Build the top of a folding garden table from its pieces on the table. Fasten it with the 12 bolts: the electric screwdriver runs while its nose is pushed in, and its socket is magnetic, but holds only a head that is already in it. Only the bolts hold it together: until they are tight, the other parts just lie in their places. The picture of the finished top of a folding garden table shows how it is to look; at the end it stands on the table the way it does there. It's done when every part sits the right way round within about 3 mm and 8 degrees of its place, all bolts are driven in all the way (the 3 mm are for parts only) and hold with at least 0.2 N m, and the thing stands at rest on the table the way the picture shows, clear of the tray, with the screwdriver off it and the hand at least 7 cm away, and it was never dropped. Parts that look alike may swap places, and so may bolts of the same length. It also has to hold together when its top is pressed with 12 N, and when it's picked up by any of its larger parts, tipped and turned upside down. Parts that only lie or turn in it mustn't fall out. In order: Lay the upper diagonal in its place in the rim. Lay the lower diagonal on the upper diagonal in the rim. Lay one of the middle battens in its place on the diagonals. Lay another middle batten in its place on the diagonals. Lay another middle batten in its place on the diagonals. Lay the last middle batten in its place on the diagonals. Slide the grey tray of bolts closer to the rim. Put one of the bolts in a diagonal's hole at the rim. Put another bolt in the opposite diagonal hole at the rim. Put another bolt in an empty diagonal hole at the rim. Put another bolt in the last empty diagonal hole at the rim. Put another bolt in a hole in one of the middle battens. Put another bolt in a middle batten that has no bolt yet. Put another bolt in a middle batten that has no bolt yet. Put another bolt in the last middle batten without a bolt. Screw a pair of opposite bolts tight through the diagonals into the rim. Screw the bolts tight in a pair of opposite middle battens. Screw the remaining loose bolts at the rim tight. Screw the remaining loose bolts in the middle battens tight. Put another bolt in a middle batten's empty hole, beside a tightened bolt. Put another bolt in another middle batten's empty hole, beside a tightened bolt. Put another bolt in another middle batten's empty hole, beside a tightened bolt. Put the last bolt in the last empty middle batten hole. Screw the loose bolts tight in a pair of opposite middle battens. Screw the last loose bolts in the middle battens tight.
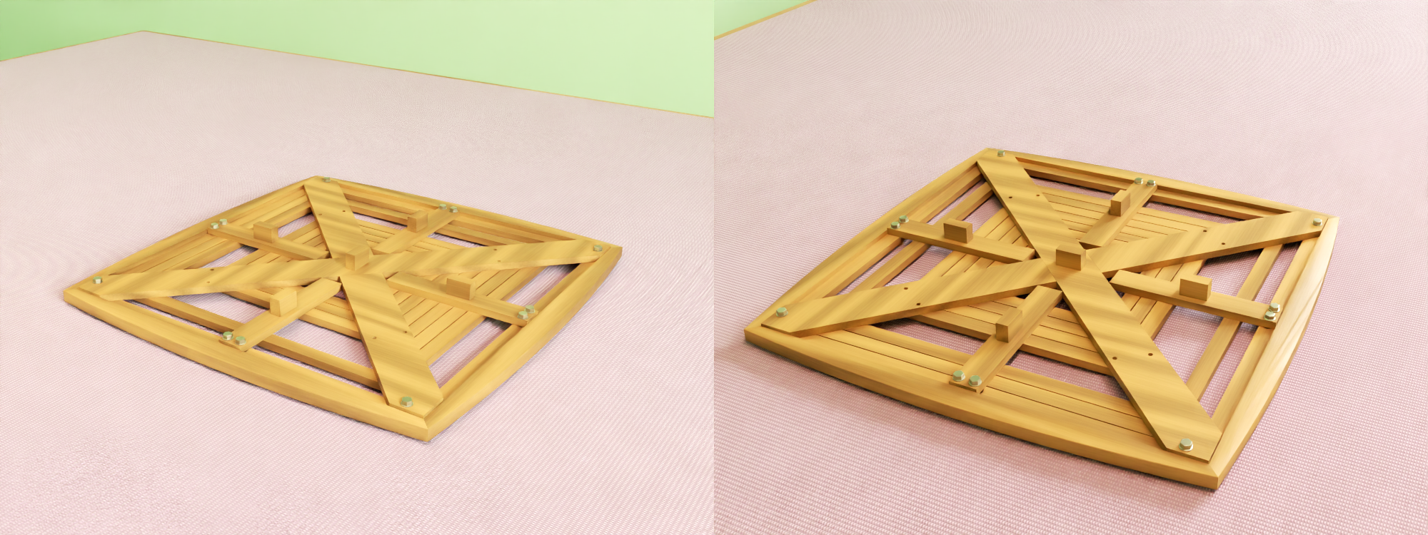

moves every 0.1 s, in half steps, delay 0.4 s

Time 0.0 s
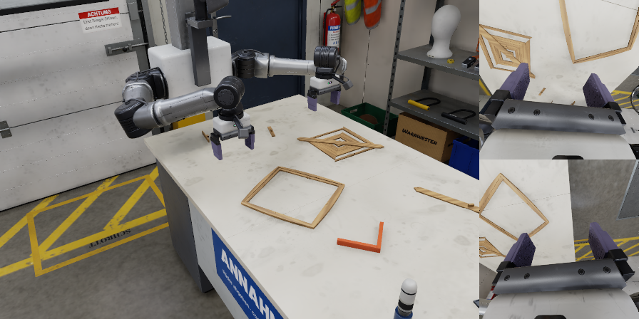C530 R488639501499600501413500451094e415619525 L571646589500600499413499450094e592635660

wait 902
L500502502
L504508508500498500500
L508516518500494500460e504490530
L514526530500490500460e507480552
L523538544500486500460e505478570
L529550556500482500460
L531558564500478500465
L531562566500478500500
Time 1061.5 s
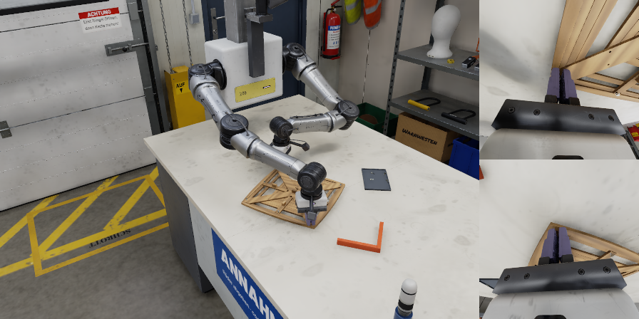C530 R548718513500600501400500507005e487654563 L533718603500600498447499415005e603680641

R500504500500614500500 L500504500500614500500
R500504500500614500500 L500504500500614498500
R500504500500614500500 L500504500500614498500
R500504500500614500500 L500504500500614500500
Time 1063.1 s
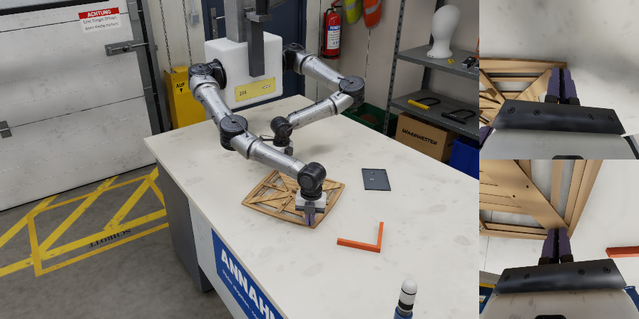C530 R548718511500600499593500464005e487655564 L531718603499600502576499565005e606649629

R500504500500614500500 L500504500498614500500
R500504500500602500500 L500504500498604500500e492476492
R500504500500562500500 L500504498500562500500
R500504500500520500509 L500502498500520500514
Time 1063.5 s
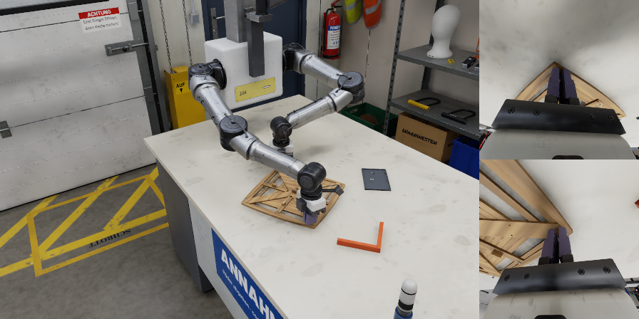C530 R548718511499600500534500406005e487656564 L531718603501600502599499485005e605644627

R500502500 L500502500500504500509
R500500500500500500500 L500500500
L500498498
R500498500500490500500 L500498500500488500500
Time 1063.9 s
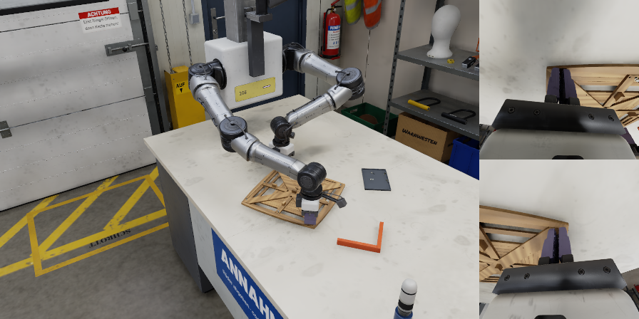C530 R547718512499600500475500403005e487657564 L532718604502600501574499433005e603639626

R500498500500448500500 L500498500500448500500
R500498500500406500500 L500500500500408500500
R500500500500390500500 L500500500500390500500
R498502500500388500500 L500500500500386500500e506520506
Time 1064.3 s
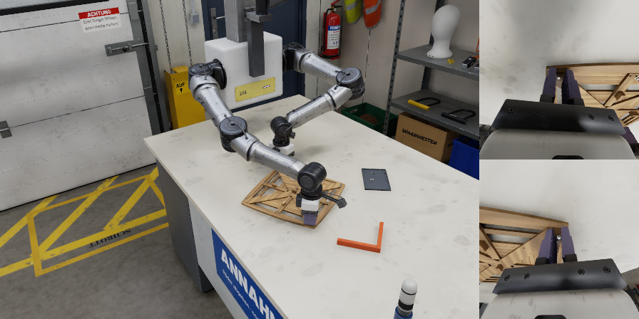C530 R547718512499600500476500403014e487657564 L532718603502600501574499433014e603639626

R498500500500388500500 L500502502500388500500
R500500500500386500500 L500502502500388500500
R502498500500388500500 L500500500500388500500
R500500500500388500500 L500500500500388498500
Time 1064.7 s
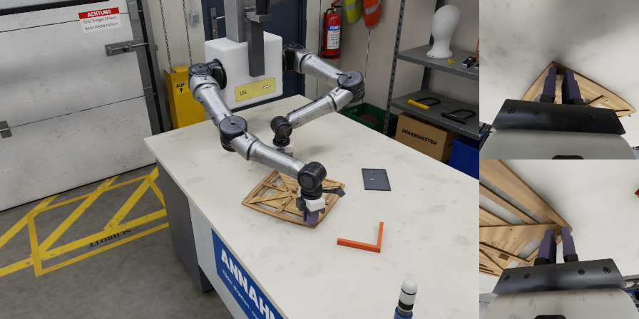C530 R548717511499600499543500410014e487656564 L531718603501600501600499495014e605643627

R500500500500388500500 L500500500500386498500
R500500500500388500500 L498500500500388500500e502524508
R500500500500388500500 L500502500500388502500
R502502500500388500500 L500500498500388500500
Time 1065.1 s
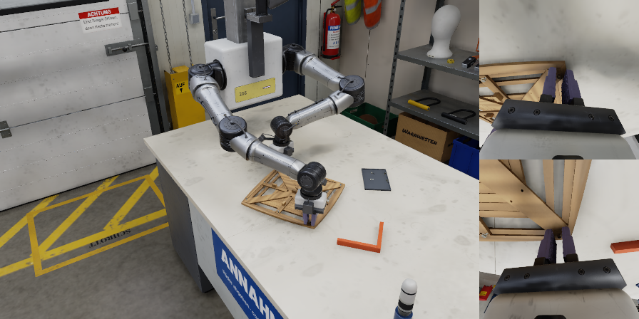C530 R548717511500600499596500474014e486656563 L531718602500600502569499572014e606648629

R500502500500386500500 L500500500500388500500
R500500500500388500500 L500500500500388500500e500526510
R500500500500388500500 L500502500500388500500
R500500500500386500500 L500500500500386500500
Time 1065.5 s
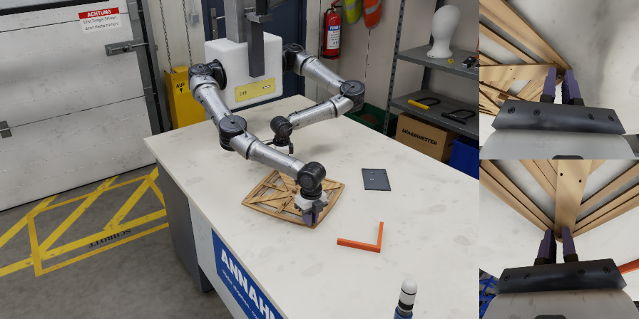C530 R549717511501600499583500556014e486655563 L532718602499600501490499599014e607654631

R500502500500388500500 L500500500500388500500
R500500500500388500500 L498500500500388500500
R500500500500388500500 L500500500500388500500e496532512
R500500500500388500500 L500500500500388500500
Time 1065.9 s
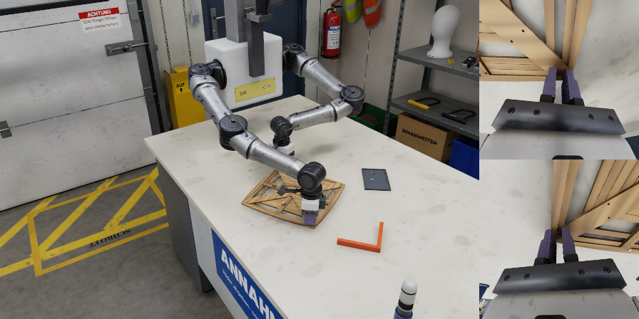C530 R549717512501600500511500599014e486655563 L532718601498600500418499557014e607661633

R500500500500388500500 L500502500500388500500
R500500500500388500500 L500502500500388500500
R500500498500388500500 L500502500500388500500e490536516
R500498498500398500500 L500500500500398500500
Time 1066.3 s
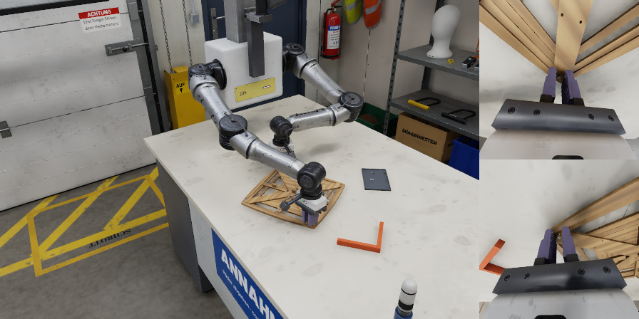C530 R549718513501600501432500574014e486654563 L533718602499600498403499475014e606669637

R500498500500440500500 L500500500500440500500
R500500500500480500500 L500500500500480500500
L500500500
hold
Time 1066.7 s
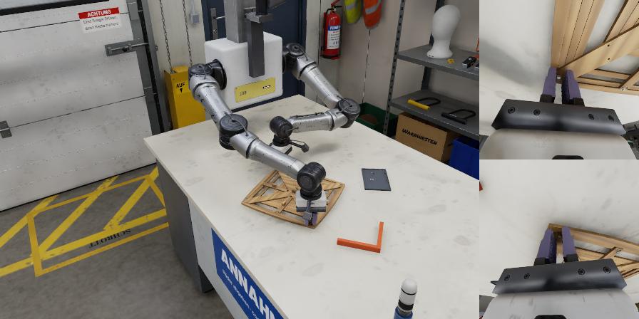C530 R548717513500600501400500498014e486654563 L533718603501600499454499411014e604677640

hold
hold
hold
R500500500500490500500 L500500500500490500500
R500500500500448500500 L500500500500448500500
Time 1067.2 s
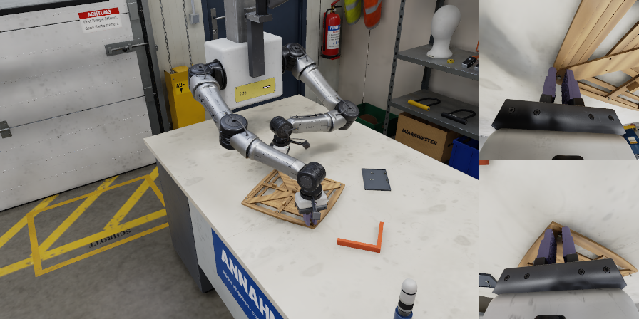C530 R548717513500600501402500481014e486654563 L533718603501600499470499404014e603680641

R500500500500418500500 L500500500500418500500e486528512
R500500500500442500500 L498500500500442500500
L500500500
hold
hold
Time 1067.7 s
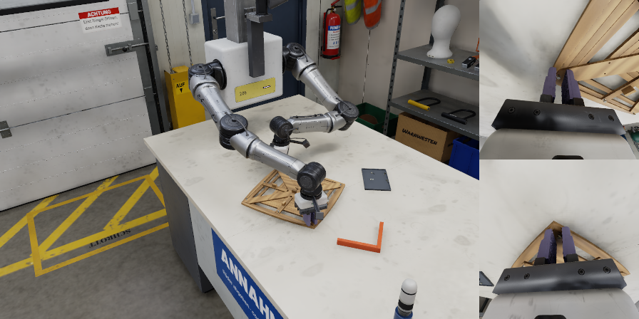C530 R548717512500600501407500464014e487654563 L533718603501600499487499401014e603682642

hold
hold
hold
hold
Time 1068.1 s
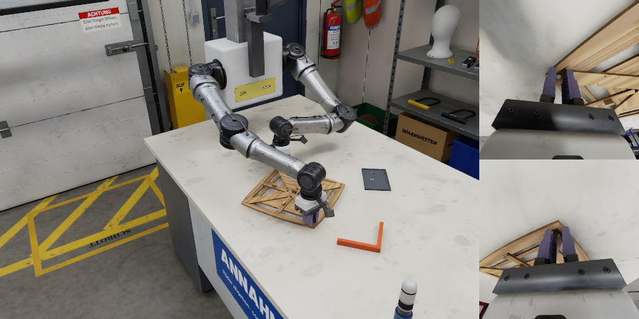C530 R548717512500600501419501442014e487654563 L533718603501600499513499401014e601685644

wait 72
L500502500
R500504502500500502500 L500504500500504500500
R500504502500500502492 L500506500500504500492
L500504500500502500500
hold
hold
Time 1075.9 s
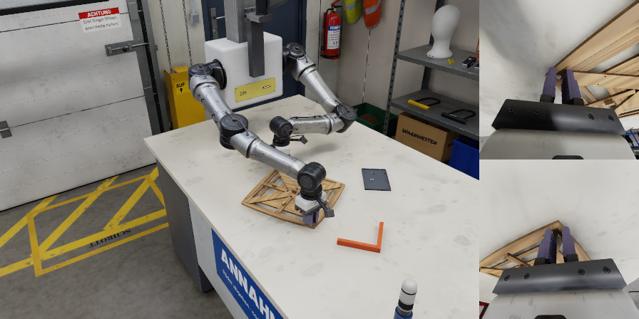C530 R548718512499600501418500442014e487654563 L533718603501600499511499401014e601685644

hold
L500498500
hold
hold
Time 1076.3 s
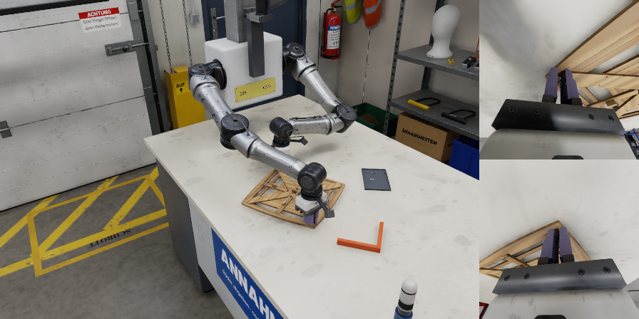C530 R548718512499600501418500442006e487654563 L533719603501600499510499401007e601685644

R498502500500518500500 L500500500500518500500
R498502500500562500500 L500500500500562500500
R498502500500598500500 L500500500500598500500
R498504500500610500500 L500500500500610500500e516454478
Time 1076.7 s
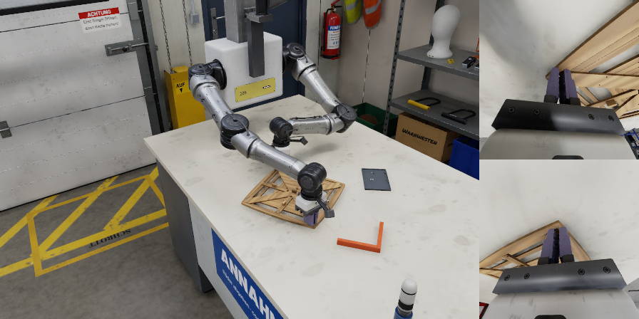C530 R548718512499600501418500442006e487654563 L533719603501600499510499401006e601685644

R498504500500614500500 L500500500500612500500
R498502500500614500500 L500500500500614500500
R498502500500612500500 L498500500500612500500
R500502500500612502500 L500500500500612498500
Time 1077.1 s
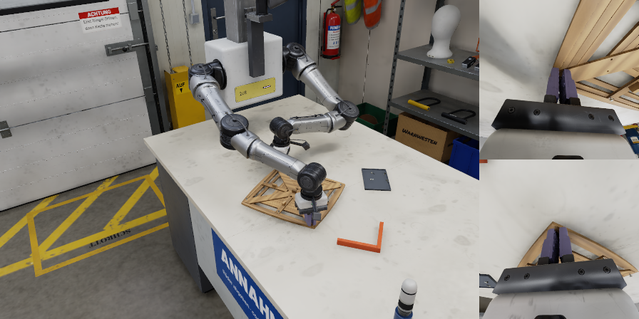C530 R548718513500600501400500491006e487654563 L533719603501600498459499409006e603681642

R500502500500612502500 L500500500500612498500e506458482
R500502500500612500500 L500500500500612500500
R498502500500614500500 L500500500500614500500
R498502500500614500500 L500500500500614500500
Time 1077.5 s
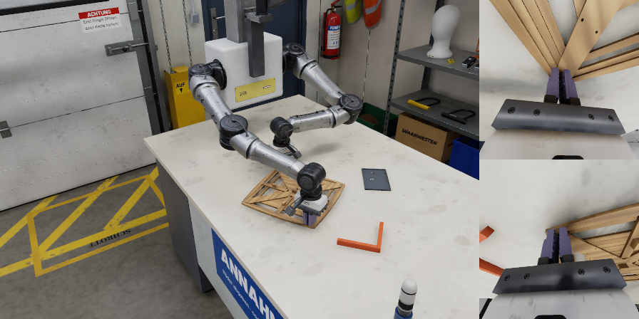C530 R549718513501600501428500570006e486655563 L533719602499600498404499471006e606672638

R498502500500612500500 L500500500500612498500e500462484
R500502500500612500500 L500500500500612498500
R500502500500612500500 L500500500500612500500
R500502500500612500500 L500500500500612500500
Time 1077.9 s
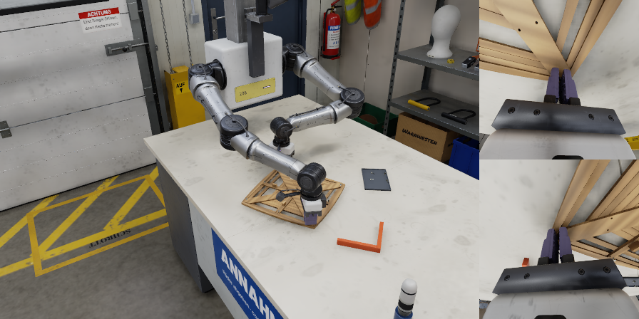C530 R549718512501600501506499600006e487655563 L532719601498600499416499554006e607664634

R500502500500614502500 L500500500500614500500
R500502500500614502500 L500500500500614500500e496466488
R500502500500612500500 L500500500500612500500
R498502500498612500500 L498500500500612500500
